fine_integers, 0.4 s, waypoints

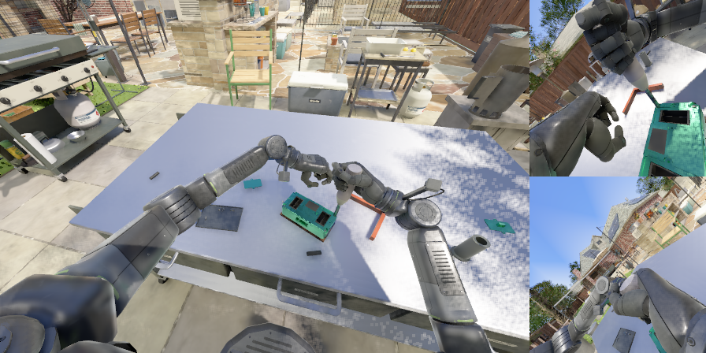R 485 -50 241, -27 96 5, 95 26 16, 0, tips 37 65 102, 20 35 72, 5 33 72, -9 28 69, -21 27 68. L 575 -53 107, 7 -33 -94, -25 91 -34, 1, tips 18 -35 106, 19 -59 108, 7 -43 74, -10 -40 66, -22 -39 60. Base. Head 14 42. Camera 104 19 598, 68 17 -71, 23 -97 -2
48475,-5050,24085,-8786,-13751,-11447,0,3676,6482,10194,1969,3484,7205,526,3308,7202,-875,2831,6888,-2094,2743,6812,57531,-5250,10720,-4018,30402,-5302,62,1757,-3538,10647,1865,-5885,10756,656,-4316,7406,-1023,-4003,6592,-2157,-3892,5977,0,0,0,2360,7286

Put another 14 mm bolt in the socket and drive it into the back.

48466,-5041,23602,-8631,-13642,-11584,0,3424,7411,9655,2130,4372,5226,519,4302,5625,-1054,4016,5139,-2290,4048,4539,57550,-5290,10714,-4017,30401,-5296,62,1763,-3543,10647,1862,-5892,10762,653,-4332,7329,-1023,-4003,6600,-2143,-3894,5986,11,-12,-1,2362,7287
